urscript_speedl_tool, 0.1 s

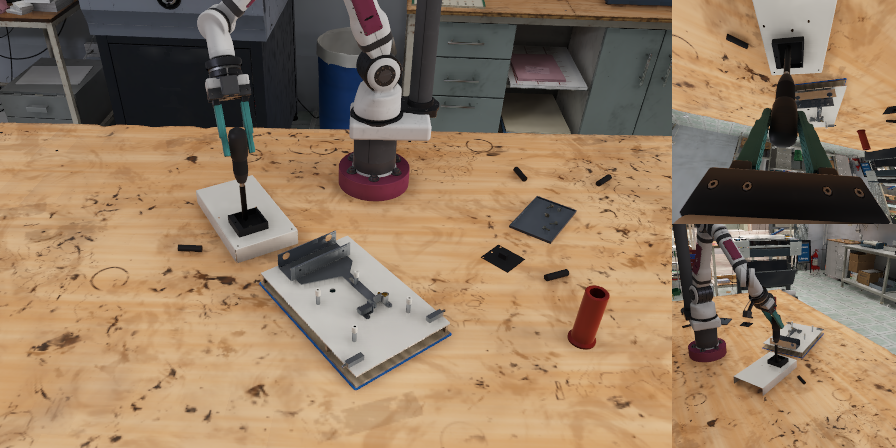R -187 601 1057, 17 82 -54, 95 0 31, 37. Camera 815, 0 60 80, 100 0 0

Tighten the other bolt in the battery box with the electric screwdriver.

speedl(in_tool([0.000, 0.000, 0.000, 0.00, 0.00, 0.00]), a=5)
rq_move(170)
